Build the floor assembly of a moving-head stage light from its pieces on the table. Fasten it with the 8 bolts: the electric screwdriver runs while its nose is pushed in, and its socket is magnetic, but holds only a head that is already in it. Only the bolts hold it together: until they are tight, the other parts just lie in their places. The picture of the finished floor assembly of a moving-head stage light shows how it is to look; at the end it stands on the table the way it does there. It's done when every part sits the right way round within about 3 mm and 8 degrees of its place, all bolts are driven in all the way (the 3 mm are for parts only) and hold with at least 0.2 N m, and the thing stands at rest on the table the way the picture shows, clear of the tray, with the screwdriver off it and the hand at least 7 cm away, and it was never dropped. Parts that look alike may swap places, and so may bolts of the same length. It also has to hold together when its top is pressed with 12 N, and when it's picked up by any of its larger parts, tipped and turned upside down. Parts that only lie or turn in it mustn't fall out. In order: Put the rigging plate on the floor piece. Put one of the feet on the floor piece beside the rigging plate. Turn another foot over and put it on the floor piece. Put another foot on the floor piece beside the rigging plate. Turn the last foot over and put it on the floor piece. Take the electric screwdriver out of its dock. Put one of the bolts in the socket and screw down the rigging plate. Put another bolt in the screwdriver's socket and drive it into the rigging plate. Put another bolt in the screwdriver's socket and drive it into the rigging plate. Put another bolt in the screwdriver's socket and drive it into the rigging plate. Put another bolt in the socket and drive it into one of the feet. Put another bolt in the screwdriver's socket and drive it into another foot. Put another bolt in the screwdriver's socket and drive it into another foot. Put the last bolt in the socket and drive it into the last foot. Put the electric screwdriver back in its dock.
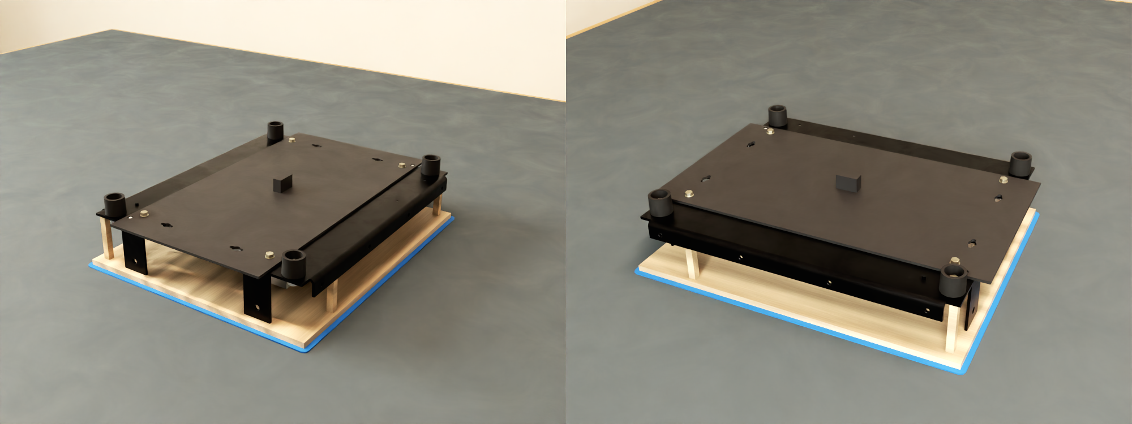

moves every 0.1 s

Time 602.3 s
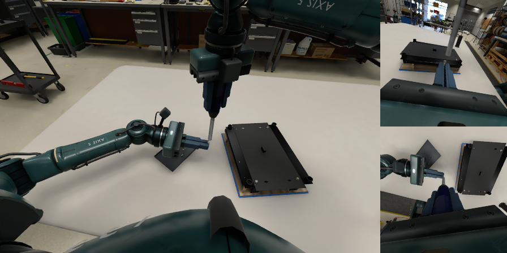C545 R514558325500600500594500533029e581515294 L513595325598515488487500401002e397581290 E510545

R498505501
R499506501
R500506500
R500504500
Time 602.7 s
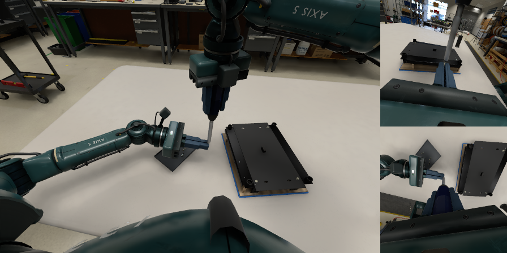C545 R513560326500600500594500534029e581516294 L513595325598515488487500401002e397581290 E510545

R499502499
R499501499
R500500499
hold
R501499499
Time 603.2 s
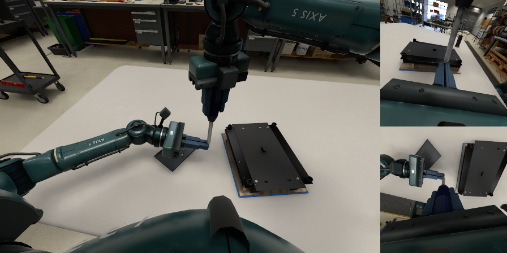C545 R513561325500600500594500534029e581516295 L513595325598515488487500401002e397581290 E510545

R501499500
R500499501500508499500
R499499500500521499500
R499499499500529500500
